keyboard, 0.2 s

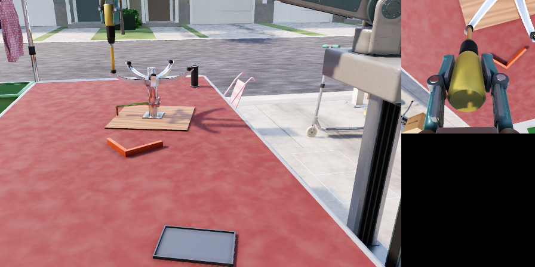R -311 80 1290, -2 100 1, 95 2 -31, 34. Base. Camera 456, 0 36 93, 100 0 0

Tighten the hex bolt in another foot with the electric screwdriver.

> x15
